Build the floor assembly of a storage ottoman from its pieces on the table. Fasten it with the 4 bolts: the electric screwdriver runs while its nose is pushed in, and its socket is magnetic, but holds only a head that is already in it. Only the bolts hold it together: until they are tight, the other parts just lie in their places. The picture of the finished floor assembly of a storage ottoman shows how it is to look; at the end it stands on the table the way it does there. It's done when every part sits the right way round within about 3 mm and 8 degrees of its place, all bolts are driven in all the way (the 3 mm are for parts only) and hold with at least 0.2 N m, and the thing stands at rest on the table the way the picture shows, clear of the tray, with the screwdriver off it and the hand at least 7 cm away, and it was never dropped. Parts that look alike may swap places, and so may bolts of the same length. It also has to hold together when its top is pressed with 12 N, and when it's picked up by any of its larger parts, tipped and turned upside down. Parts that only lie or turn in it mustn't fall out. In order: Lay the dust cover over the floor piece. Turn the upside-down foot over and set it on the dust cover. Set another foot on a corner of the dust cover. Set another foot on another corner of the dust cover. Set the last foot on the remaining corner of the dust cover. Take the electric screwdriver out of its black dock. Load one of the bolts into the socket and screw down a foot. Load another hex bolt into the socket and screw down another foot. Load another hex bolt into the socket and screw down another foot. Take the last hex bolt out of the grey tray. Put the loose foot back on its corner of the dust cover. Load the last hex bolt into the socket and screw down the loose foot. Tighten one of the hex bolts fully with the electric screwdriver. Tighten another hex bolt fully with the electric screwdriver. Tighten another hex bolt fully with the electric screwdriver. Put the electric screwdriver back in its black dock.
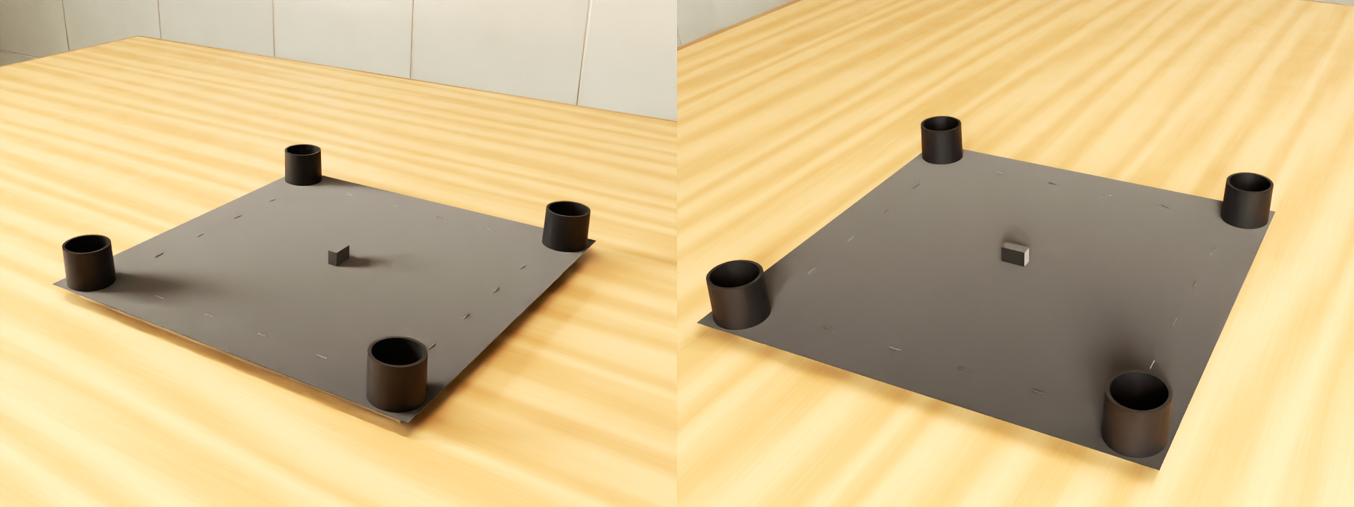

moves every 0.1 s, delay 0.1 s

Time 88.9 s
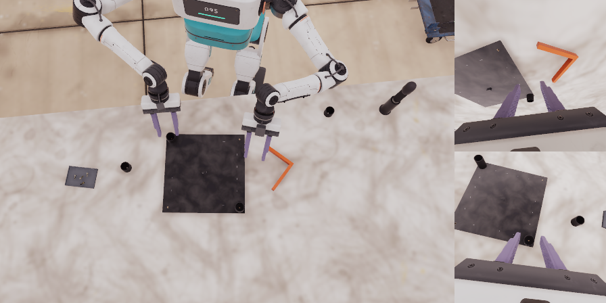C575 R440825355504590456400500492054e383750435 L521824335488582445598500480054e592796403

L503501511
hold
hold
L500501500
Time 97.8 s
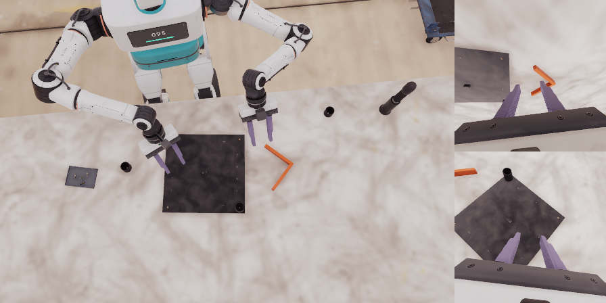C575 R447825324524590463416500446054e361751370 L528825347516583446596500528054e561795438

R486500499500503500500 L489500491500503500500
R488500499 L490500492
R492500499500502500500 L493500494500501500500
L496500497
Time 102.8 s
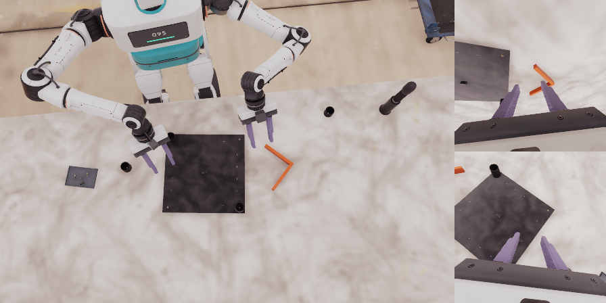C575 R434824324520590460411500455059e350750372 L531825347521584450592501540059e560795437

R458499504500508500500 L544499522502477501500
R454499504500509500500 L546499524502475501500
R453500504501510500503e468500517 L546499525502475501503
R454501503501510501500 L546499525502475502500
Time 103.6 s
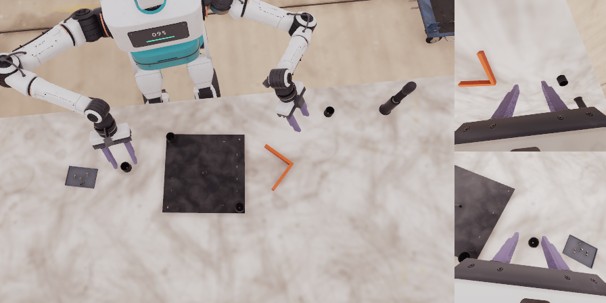C575 R399828327510590457403500477062e324755385 L571824368544588480540500592061e565791449

R496511500 L544500525501475502500
R499506500 L543501526501475502500
L541503525501476502504
L536509522501479501500
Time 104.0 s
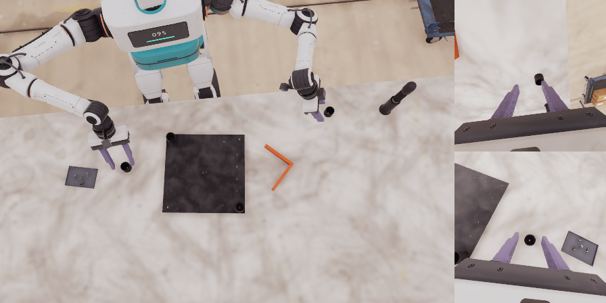C575 R397831327510590457402500479062e323756385 L588824378545589496508500600061e566790451

L528514517500484500500
L516515510500491500500
L506513504500496500497
L501508500
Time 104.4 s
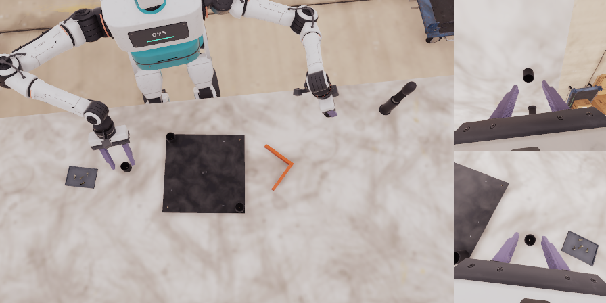C575 R397831327510590457402500478062e323756385 L598830384543590506487500599065e566790453

hold
hold
hold
hold
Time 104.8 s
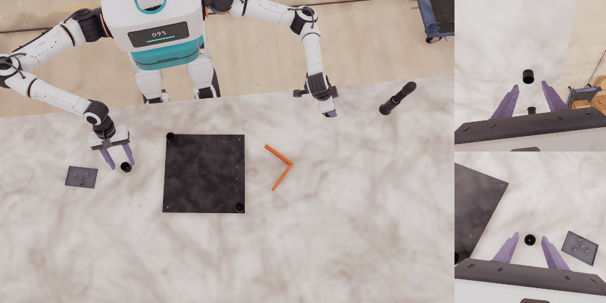C575 R397831327510590457402500479062e323756385 L598831384543590506487500599062e566790453

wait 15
R500503500 L500502500
R500507499 L501507499
R499514499 L502514499
R499520499e502504497 L503521498
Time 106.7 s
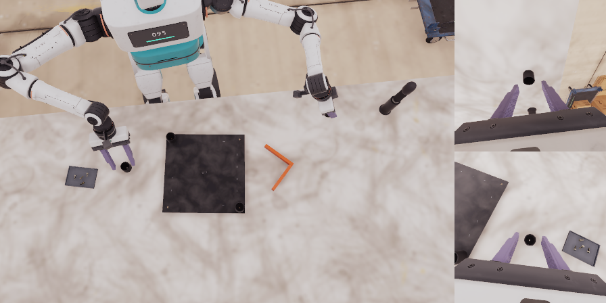C575 R397834327509590458402500478062e324757384 L598834384543590506487500599062e566791453

R499522499 L502523499
R500518499 L501518499
R500511500 L500511500
L500505500
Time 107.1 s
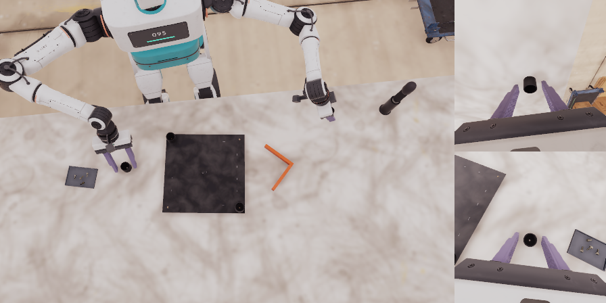C575 R397841326509590458402500478062e324759383 L599842384543590506487500599062e566793454

R499501500
hold
R500500500500500500467 L500500500500500500467
R500500500
hold
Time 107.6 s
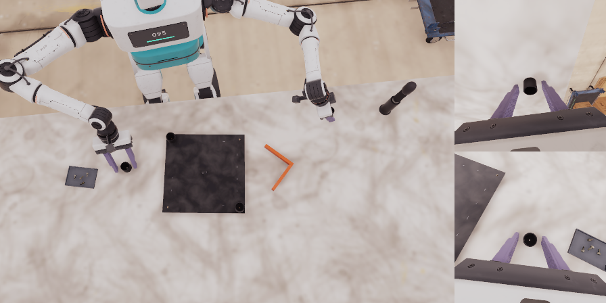C575 R397842326510590457402500478062e324760383 L599843384543590506487500599062e566793454

hold
hold
hold
hold
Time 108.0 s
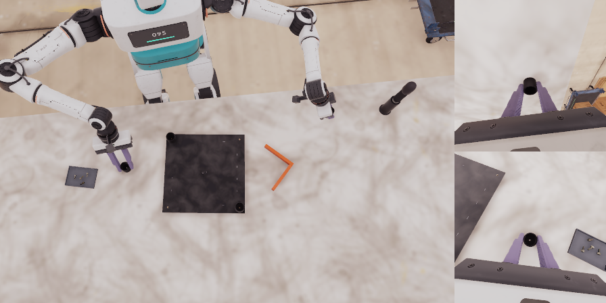C575 R397842326510590457402500478035e324760383 L599843384543590506487500599034e566793454

R500500500500500500492
L500500500500500500492
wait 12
R500498500 L500498500
R501494500 L499493500500501500500
R502486499 L497485500500502500500
R505476496 L490475498500505500500
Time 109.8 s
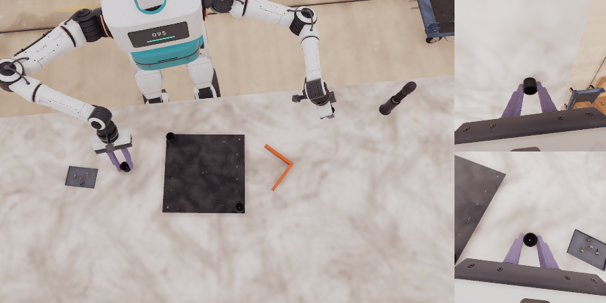C575 R397839326509590457402500478035e324759383 L599839384543590505489500599034e566792454

R511470490500499500500 L480470494500510500500
R522473482500497500500e520485490 L466474490500516500500
R532479475500495500500 L455483488501522500500
R537487471499494500500 L450492487501525500500
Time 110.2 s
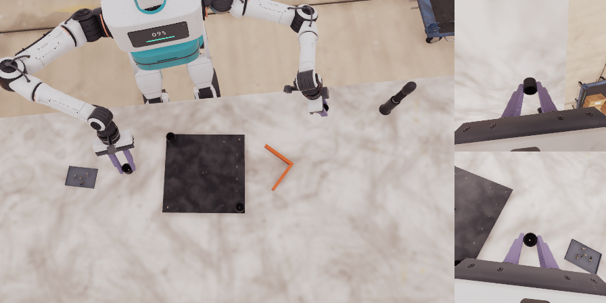C575 R406828319511590458403500474035e332753379 L585828380544590495512500599034e566790455

R539494469499494500500 L448497486500526501500
R540496468499494499500 L446499485500526501500
R540497468499494499500 L446499486501526501500
R539500468499494500500 L446498486501526501500
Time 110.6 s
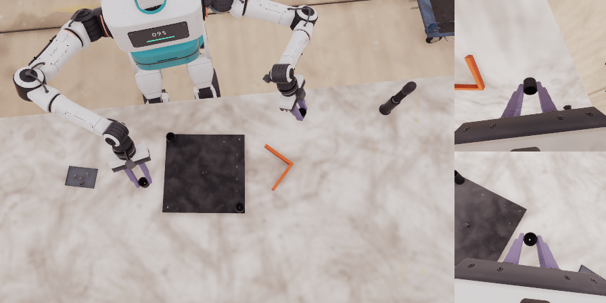C575 R421825307515590459406500467035e345753372 L564827375540590480545499589034e566791454

R536506471499495500500 L446497486500526501500e497502486
R526517478499497499500e531512491 L445498487500526501500
R516524486499498499500 L445497488500526501500
R507520493 L444498488500526501500
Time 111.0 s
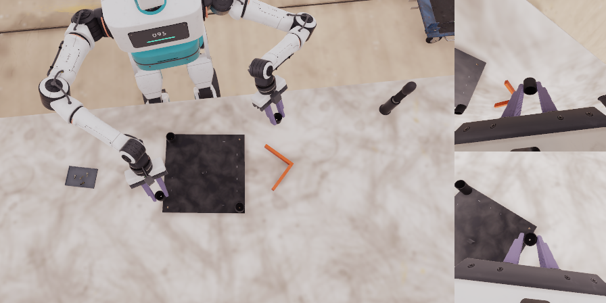C575 R435830296517590460408500461034e362758367 L541826369529590467576499565034e564792448

R501514498 L445500488500526501500
R500506500 L445502488500525501500
L448507489500524501500
L459517491500519500500
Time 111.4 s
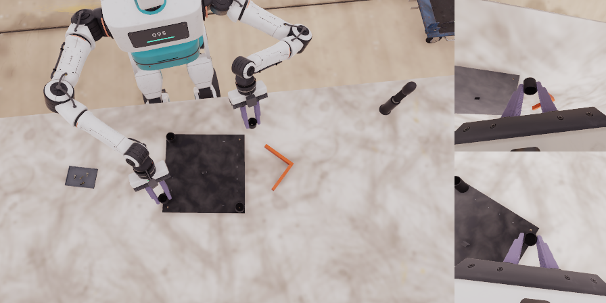C575 R436835295518590460408500460034e364761365 L514827363512590458596500527034e559796435

L473524494500513500500
L487521498500507501500
L496514500
L500506500
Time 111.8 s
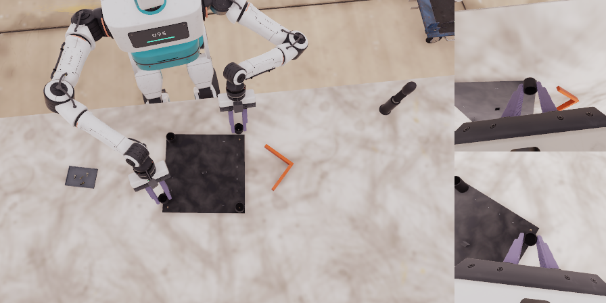C575 R436835295518590460408500460034e364761365 L506835362506590457599500515034e557800434

hold
L500500500
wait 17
R500501498 L500500498
R502501494 L501500493
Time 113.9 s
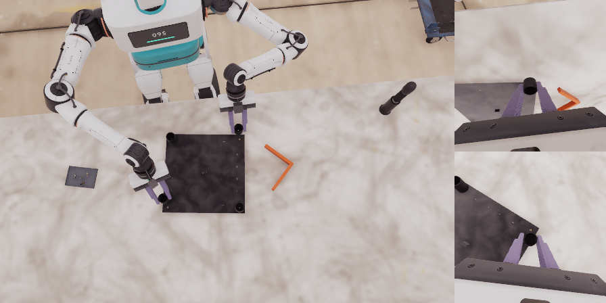C575 R436835295518590460408500460034e364761365 L506836362506590457599500515034e558801435

R505502489 L502501487
R508504484 L503502481
R508506483 L503504481
R504508490 L501507489
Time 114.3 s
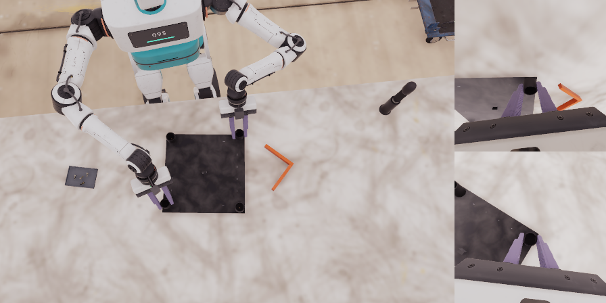C575 R438836290518590460408500460034e369764365 L507836355506590458599500515034e556801432

R501507496 L500508496
R500505500 L500506499
R500504500 L501504500
R500504501
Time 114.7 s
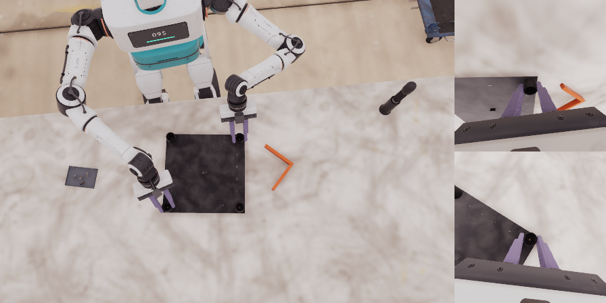C575 R439838288518590459408500460034e372766364 L507839354506590457599500515034e555802431

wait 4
R500504501
hold
hold
hold
R500502501
R500500502
hold
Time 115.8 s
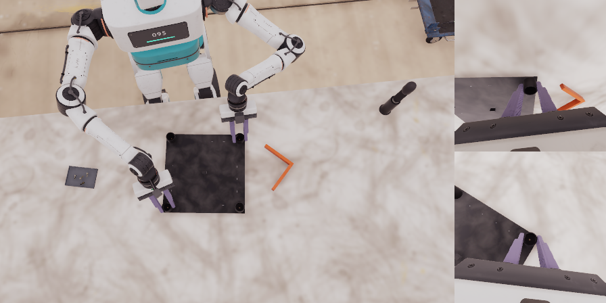C575 R439838288518590459408500460034e372766364 L508839354506590457599500515034e555802431

hold
R499501500
hold
R500502500
R500502500500500501519 L500501500500500500520
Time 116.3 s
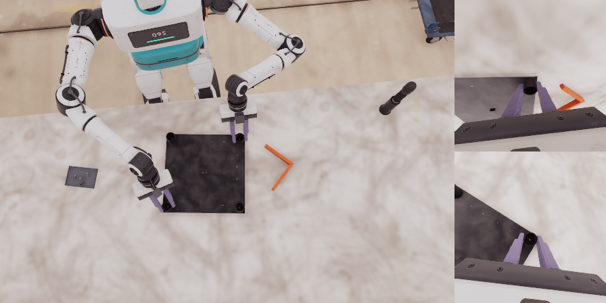C575 R439838288518590460408500460034e371766364 L508839354506590457599500515034e555802431

hold
hold
hold
R500500500
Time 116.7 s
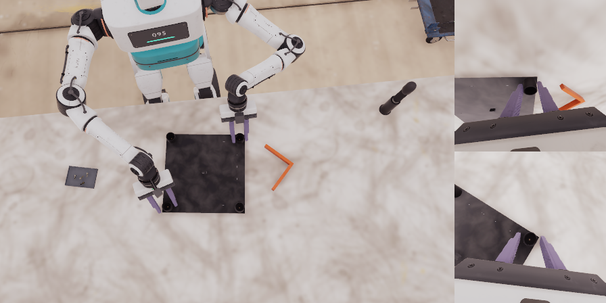C575 R439839288517590460408500460053e372766364 L508840354506590457599500515054e555802431

hold
hold
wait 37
R500496500 L500496500
R500490500 L500490500
